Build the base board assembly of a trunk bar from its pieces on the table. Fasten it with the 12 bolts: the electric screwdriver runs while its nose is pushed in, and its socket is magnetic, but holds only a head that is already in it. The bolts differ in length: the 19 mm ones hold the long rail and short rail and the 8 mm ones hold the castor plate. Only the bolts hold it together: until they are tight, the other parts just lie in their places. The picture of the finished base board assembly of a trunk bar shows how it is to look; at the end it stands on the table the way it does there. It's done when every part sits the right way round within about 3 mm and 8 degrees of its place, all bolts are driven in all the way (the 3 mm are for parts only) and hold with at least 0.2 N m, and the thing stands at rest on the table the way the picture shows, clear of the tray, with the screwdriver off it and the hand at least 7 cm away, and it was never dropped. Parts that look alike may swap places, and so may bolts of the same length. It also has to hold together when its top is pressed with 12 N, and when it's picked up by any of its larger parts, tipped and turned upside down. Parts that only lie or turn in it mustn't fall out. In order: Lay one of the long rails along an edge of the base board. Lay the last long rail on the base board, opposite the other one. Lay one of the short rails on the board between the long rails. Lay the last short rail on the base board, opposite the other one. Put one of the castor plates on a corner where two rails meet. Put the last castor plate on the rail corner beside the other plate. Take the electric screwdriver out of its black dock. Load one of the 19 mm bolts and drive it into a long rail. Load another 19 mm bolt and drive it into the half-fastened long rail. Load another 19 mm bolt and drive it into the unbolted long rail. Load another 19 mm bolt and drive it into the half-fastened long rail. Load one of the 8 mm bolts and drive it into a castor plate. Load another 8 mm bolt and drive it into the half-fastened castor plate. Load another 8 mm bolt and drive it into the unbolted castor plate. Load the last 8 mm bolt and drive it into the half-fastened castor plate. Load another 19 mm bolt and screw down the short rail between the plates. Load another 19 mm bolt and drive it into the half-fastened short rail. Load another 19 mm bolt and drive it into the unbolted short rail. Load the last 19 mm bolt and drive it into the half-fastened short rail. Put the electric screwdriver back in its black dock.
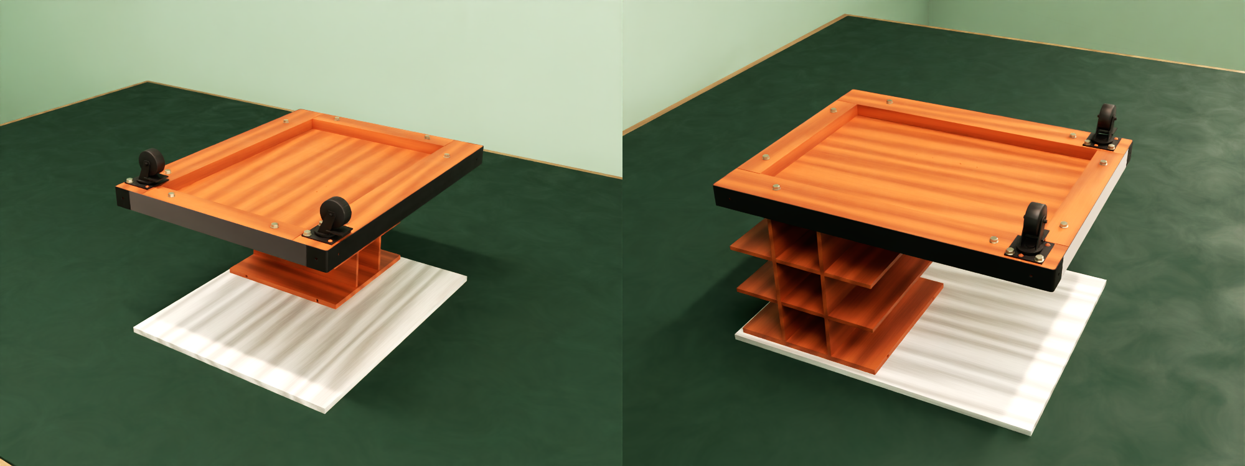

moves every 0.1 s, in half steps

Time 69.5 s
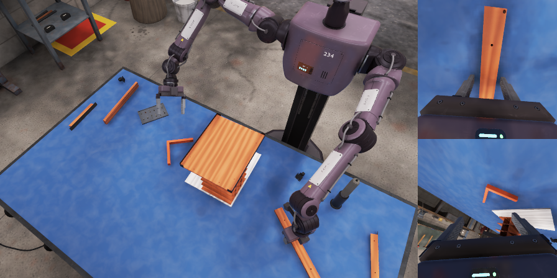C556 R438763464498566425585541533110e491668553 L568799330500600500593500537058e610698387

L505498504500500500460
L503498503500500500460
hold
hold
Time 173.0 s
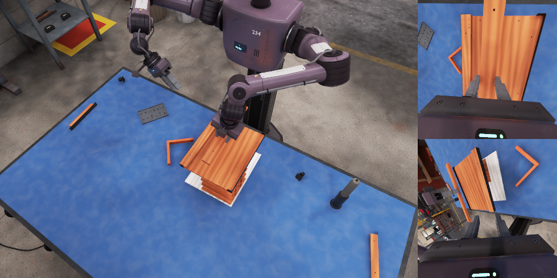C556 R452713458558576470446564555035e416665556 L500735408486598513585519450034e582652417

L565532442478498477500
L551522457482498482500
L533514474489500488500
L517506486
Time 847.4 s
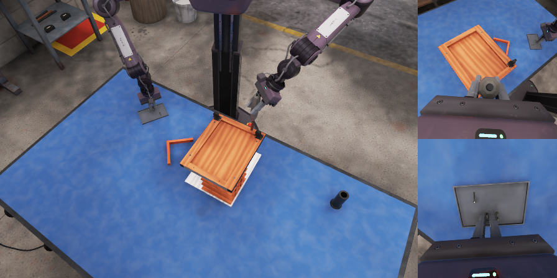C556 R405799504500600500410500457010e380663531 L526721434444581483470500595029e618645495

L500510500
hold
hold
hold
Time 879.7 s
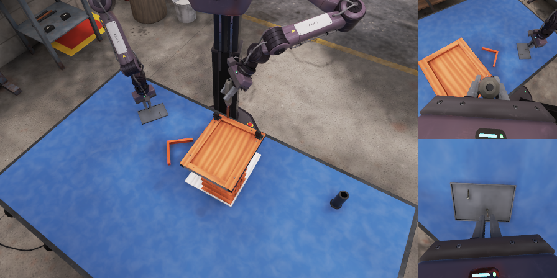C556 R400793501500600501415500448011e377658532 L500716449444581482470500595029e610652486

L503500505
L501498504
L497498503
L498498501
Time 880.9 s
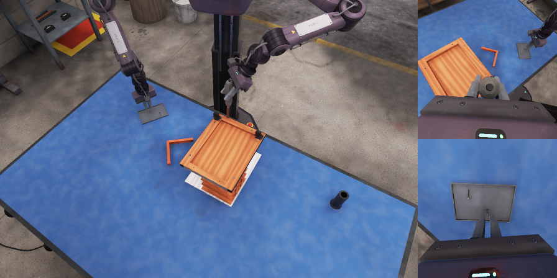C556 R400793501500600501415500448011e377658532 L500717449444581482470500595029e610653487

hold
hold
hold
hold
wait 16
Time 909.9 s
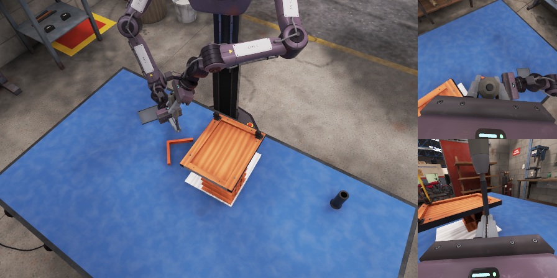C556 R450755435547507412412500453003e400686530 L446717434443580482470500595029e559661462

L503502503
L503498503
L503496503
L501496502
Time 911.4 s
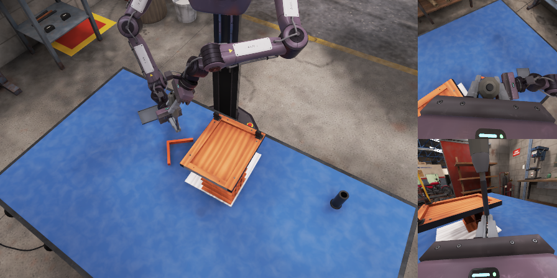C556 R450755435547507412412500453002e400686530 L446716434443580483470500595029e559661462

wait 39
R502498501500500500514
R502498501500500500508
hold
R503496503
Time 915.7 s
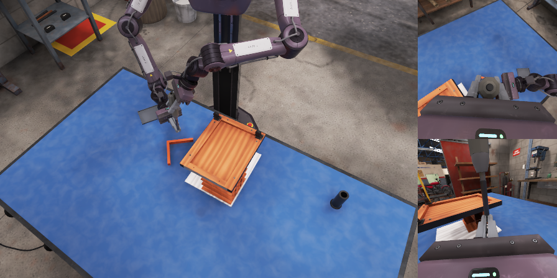C556 R450755435547507412412500453003e400686529 L446716434443580482470500595029e559661462

hold
hold
R501498502
R497498510
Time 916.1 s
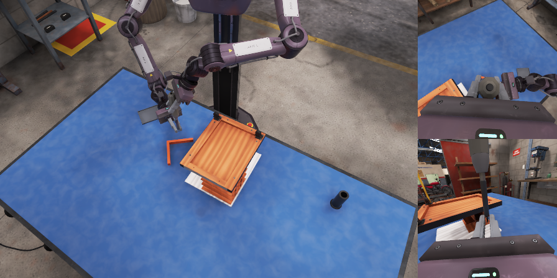C556 R450755435547507412412500453010e400685530 L446716434443581483470500595029e559661462

R492498520502500499500
R484500533514504489500
R479502542527508479500
R477504541540512470500
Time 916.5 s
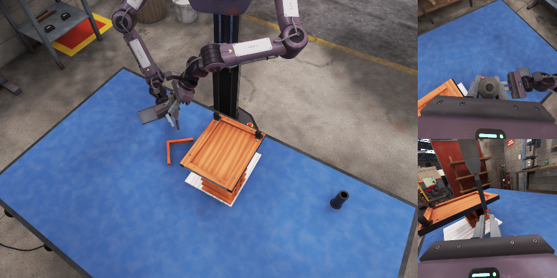C556 R447755441545513412411513456010e394682534 L446716434443581483470500595029e559661462

R481508534546514464500
R484508531549514461500
R484508533549516461500
R483508535549518463500 L504492501
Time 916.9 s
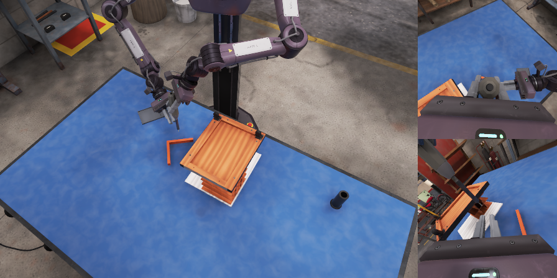C556 R442758449541535416418555482010e384674540 L446716434443581483470500595029e559661462

R483510535548520464500 L504486501
R483510535548524464500 L506476493
R483512535548528466500 L511472484500498500500
R481512534547532468500 L517468470500496500500
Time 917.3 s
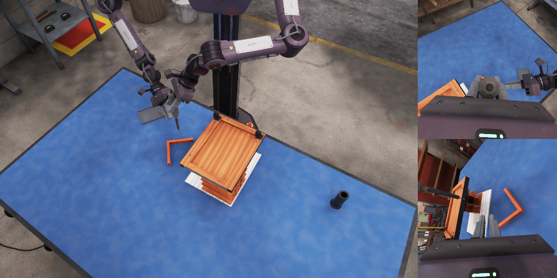C556 R438761456537554424436574521010e379667545 L447712431444581482469499595029e559659461

R482512532547534470500 L522468456500496500500
R483514535544536472500e488478505 L524466449500494500500
R483516535544538472500 L527468445498492499500
R481516534544540473500 L527470444498494501500
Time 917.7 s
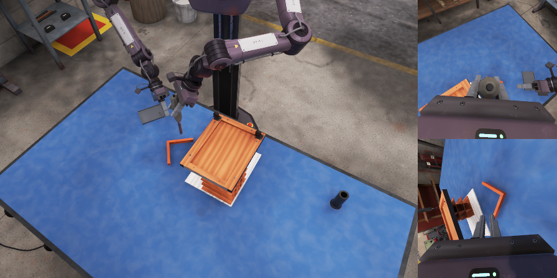C556 R433764463531570436465571561010e376662548 L452705419445581479465500594029e560655460

R481516536543544475500 L528474442499494502500
R483516537540546479500 L529480440500492500500
R480520538539548481500 L529484438498492499500
R481522536539550482500 L529488438500494500500
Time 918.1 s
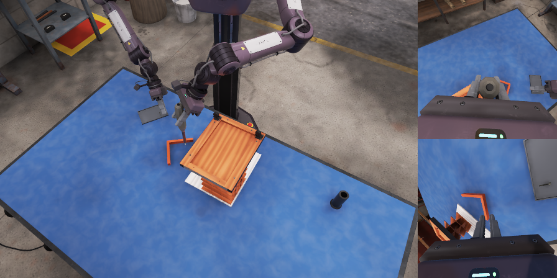C556 R429768470524582448498554584010e375660550 L456702407445580477461500592029e560652458

R481520536538550484500 L529494438500492500500
R483520537538552486500 L529500440498492499500
R482522538534554490500 L528504442498494499500
R482522538531556493500 L524510455500494500500
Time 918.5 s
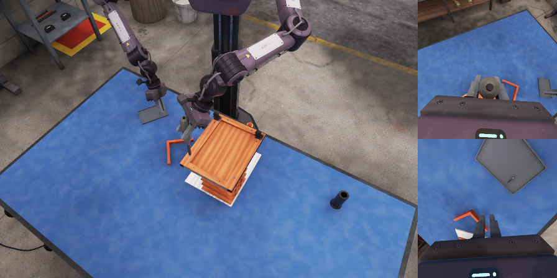C556 R424774479515593466542525587010e375661549 L463703391447581474456500590029e558649457

R480522538533556495500 L519516466
R481524536532558499500e511518478 L514524481
R483526537529558502500 L508530494
R481524536529558502500 L504528501500498500500
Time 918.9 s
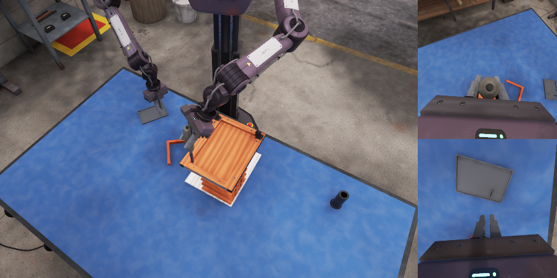C556 R419779487505599484576507564010e377664547 L464709387447581473455500589029e555650458

R482524538529558502500 L505522504
R486532533522548503500 L505514504
R492540525516534503500 L505506504
R496542513510520501500 L503500505
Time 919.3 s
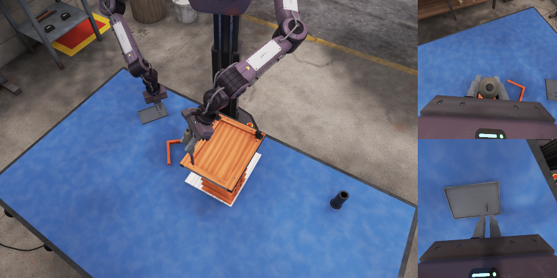C556 R416787493500600499593500537010e381670544 L464713387448581473454500589029e555652458

R500540506 L503500503
R501528502
R501514502
R501504502
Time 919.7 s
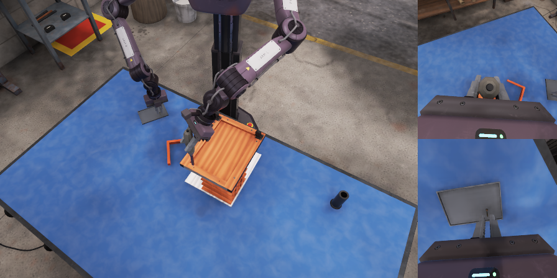C556 R416793493501600500593499536010e384674543 L464713387448581473454500589029e555652458

hold
hold
R502498501
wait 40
L503498505
L505504506
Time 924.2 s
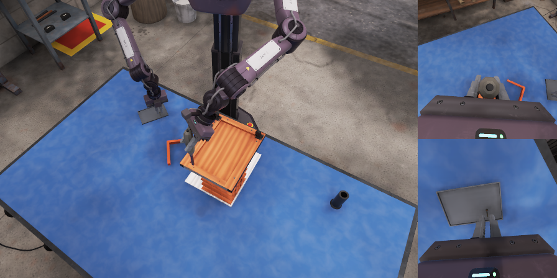C556 R416793493501600500593500536010e384674543 L464713387448581473454500589029e555652458

L505510506e494498500
L503510503
L503504503
L503504505
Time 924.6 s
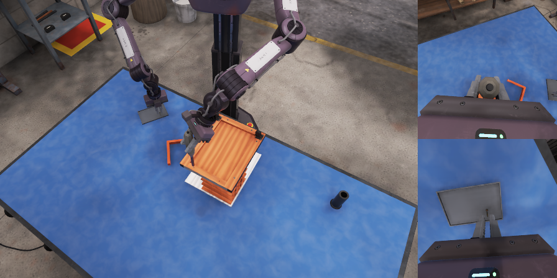C556 R416793493501600500593500536010e384674542 L464716387448581473454500589029e555652458

L505500504
L505498504
L505498506
L502498507
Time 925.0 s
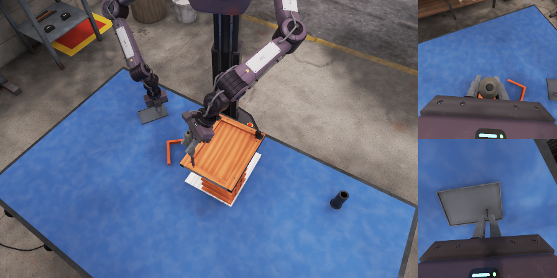C556 R416793493501600500593500536010e384674542 L465717388448581473454500589029e555653458

L501498504
L499496502
L500494500
L504494499
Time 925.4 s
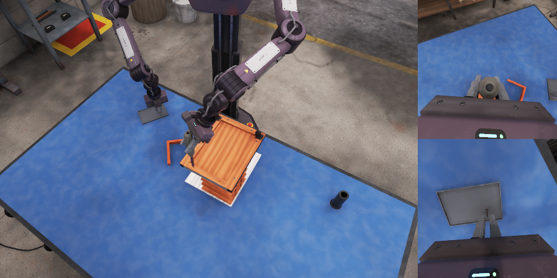C556 R416793493501600500593500536010e384674542 L464717387448581473454500589029e554653458

L508496500
L509498505499500502500
hold
L503498505
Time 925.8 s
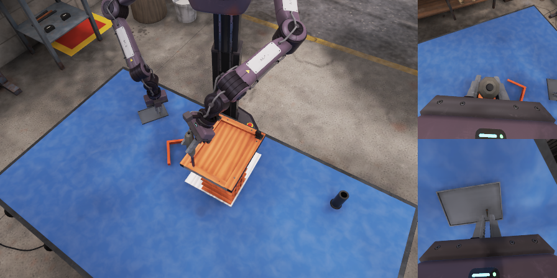C556 R416793493501600500593500536010e384674542 L465717387447580473454500589029e555653459

hold
hold
L501496502
hold
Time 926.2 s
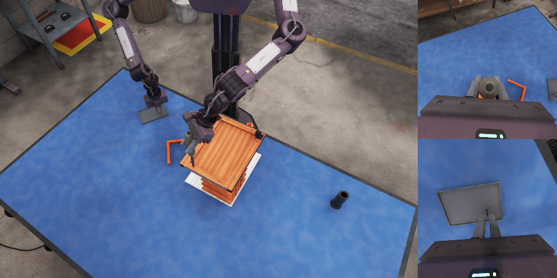C556 R416793493501600500593500536010e384674542 L464717387447581473454500589029e555653459

hold
hold
hold
hold
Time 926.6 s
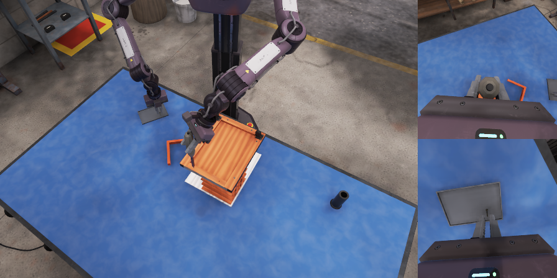C556 R416793493501600500593500536010e384674542 L464717387447581473454500589029e555653459

hold
hold
hold
hold
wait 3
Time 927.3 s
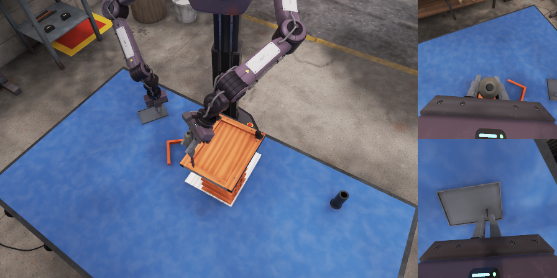C556 R416793493501600500593500536010e384674542 L464717387447581473454500589029e555653459

hold
hold
hold
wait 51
L503500505
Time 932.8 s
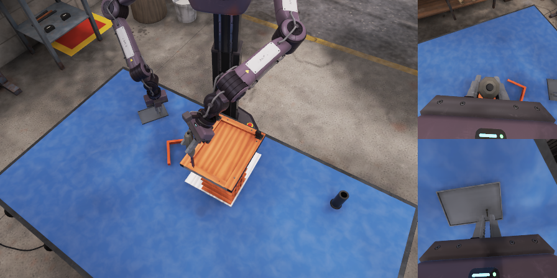C556 R416793493501600500593500536010e384674542 L464717387447581473454500589029e555653459

L505510506
L505514506
L505514506
L505512506
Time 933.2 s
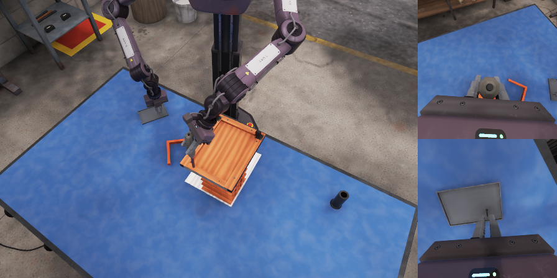C556 R416793493501600500593500536010e384674542 L465719388447580472454500589029e555654459

L505514506
L505514504
L503516503
L503516503
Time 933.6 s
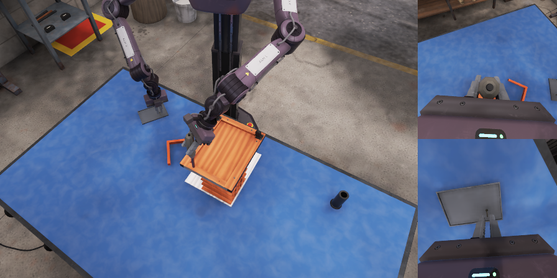C556 R416793493501600500593500536010e384674542 L465720388447580472454500589029e554655459

hold
hold
hold
hold
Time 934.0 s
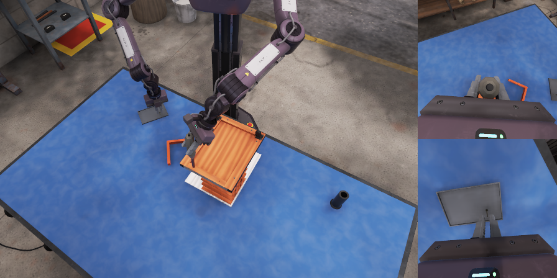C556 R416793493501600500593500536010e384674542 L465720388447580472454500589029e554655459

hold
L503512505
hold
hold
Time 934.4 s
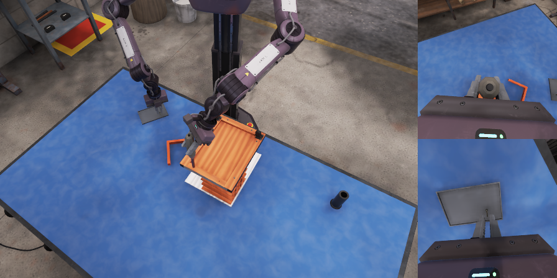C556 R416793493501600500593500536010e384674542 L465721388447580473454500589029e554655459

Le486530511
R502500501
R502508501 L505512506
R502516501
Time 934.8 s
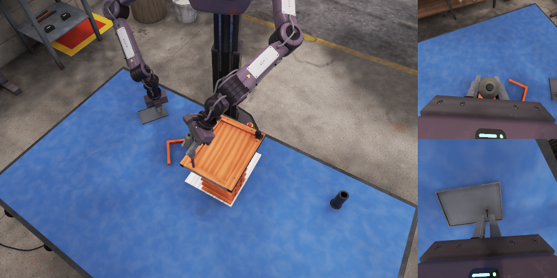C556 R416794493501600500593500536010e384675542 L465721388447580472454500589029e553658460

R502522501
R502522501
R502514501
R502506501
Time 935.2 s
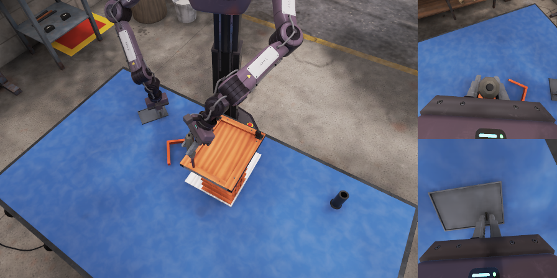C556 R416798493501600500593500536010e386677541 L465721388447580472454500589029e553658460

hold
R499500502
R500500500 L505512506
hold
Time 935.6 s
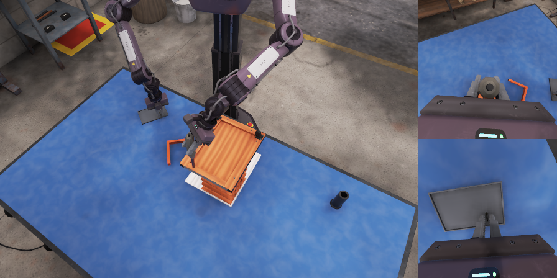C556 R416799493501600500593500536010e387677541 L465721388447580472454500589029e554658460

hold
hold
hold
L503512505
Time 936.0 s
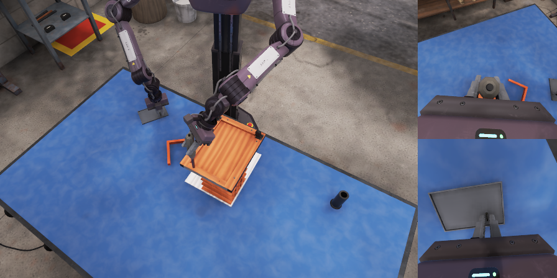C556 R416799493501600500593500536010e387677541 L465721388447580472454500589029e554658460

hold
hold
hold
hold
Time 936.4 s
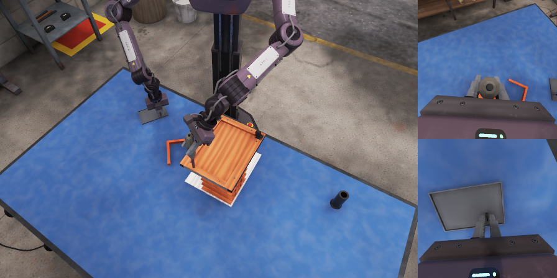C556 R416799493501600500593500536010e387677541 L465721388447580472454501589029e553658460

hold
hold
R502500501500500500497
hold
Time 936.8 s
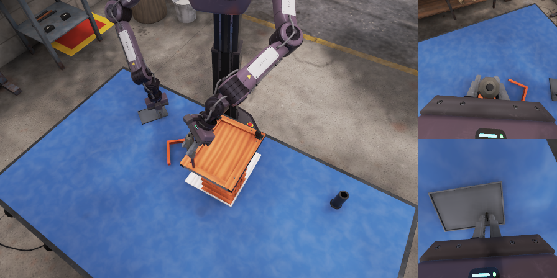C556 R416799493501600500593500536010e387677541 L465721388447580472454500589029e553658460

hold
R502500501500500500507
R501500502500500500497
R501500502
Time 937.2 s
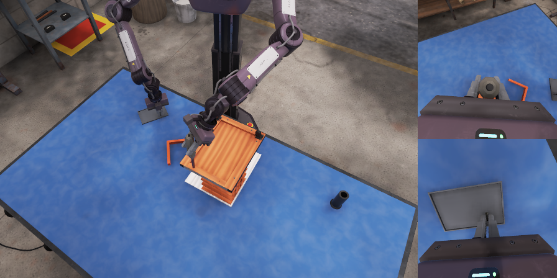C556 R416799493501600500593500536005e387677541 L465721388447580472454500589029e553658460

hold
hold
hold
R502498501
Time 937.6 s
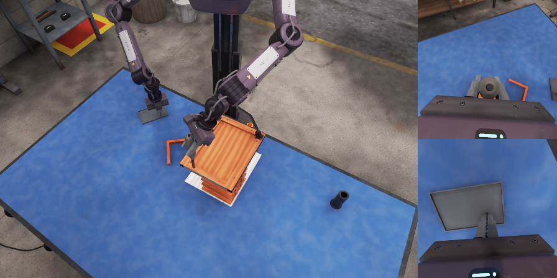C556 R416799493500600500593500536002e387677541 L465721388447580472454500589029e553658460

R502494501500500500507
R502486501 L505510506
R502478501
R502476501
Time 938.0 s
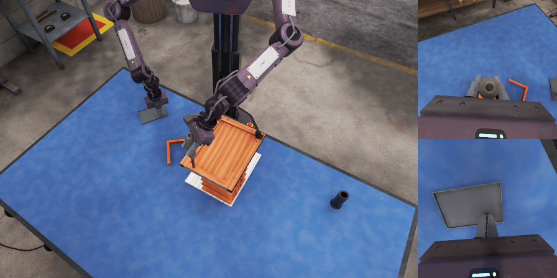C556 R416795493500600500593500536002e385676542 L465721388447580472454500589029e554659461

R502476501e489486497 L503510503
R500482500
L503510505
R502498501
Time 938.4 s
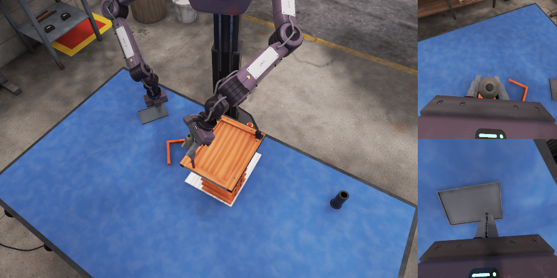C556 R416793493501600500593500536002e384674542 L465722388447580472454500589029e553659460

L505510506
hold
hold
hold
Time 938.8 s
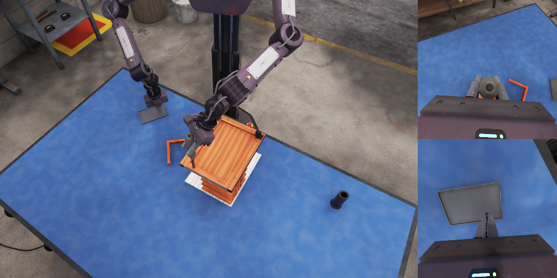C556 R416793493500600500593500536002e384674542 L465722388447580472454500589029e554659461

L505512506
hold
hold
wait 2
L503512505
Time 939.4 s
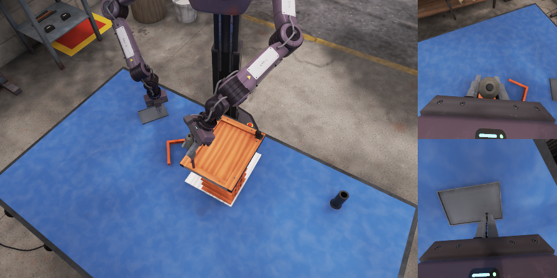C556 R416793493500600500593500536002e384674542 L465722388447580472454500589029e554659461

hold
hold
hold
hold
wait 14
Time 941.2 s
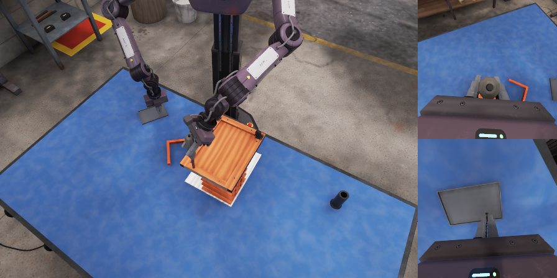C556 R416793493500600500593500536002e384674542 L465722388447580472454501589029e553659461

hold
hold
hold
hold
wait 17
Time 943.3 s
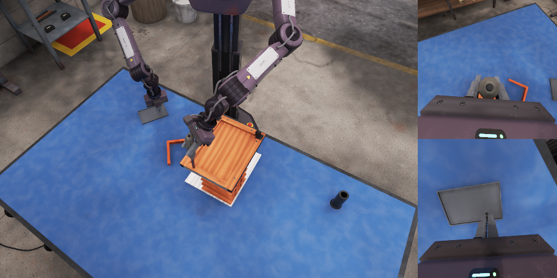C556 R416793493500600500593500536002e384674542 L465722388447580472454501589029e553659461

R502488501 L505506506
R502476501 L505500504
R503458497496494501500 L503488505
R507444492492484500500 L503474505
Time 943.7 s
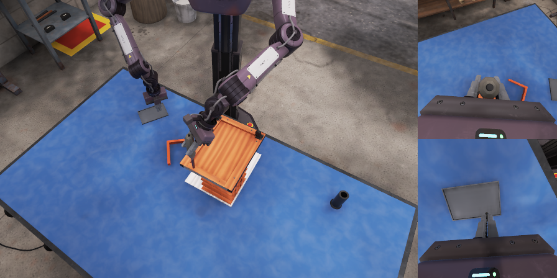C556 R416786492500600498592501539002e382671543 L465721388447581473454500589029e554658460

R512448483484468499500 L503458505499500502500
R518462474476452497500 L503446505
R524470470471442498500 L502448507
R523472465471440500500 L502450507
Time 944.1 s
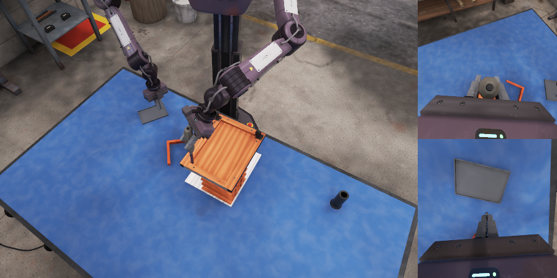C556 R420778486506598481571509569002e377665547 L464710388447580472454500589029e556656459

R522472463471440500500 L496456520500502500500
R524472463468440501500 L490460534500504500500
R523474465467442505500 L481466551500506500500
R524476468466444509500 L477472562500508500500
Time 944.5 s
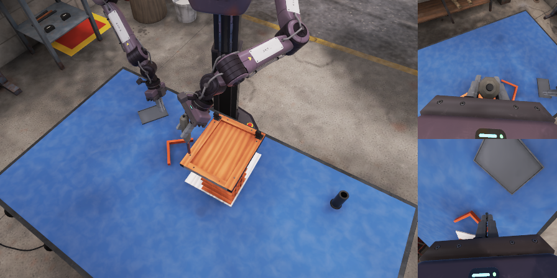C556 R425772477516592464535529589002e375661549 L461702396446580474457500590029e558655459

R522474467463446512500e497492497 L478476566500508500500
R524476468460446515500 L476480566500508500500
R523476465459446517500 L475486568500508500500
R523476465461448518500 L475492568502508501500
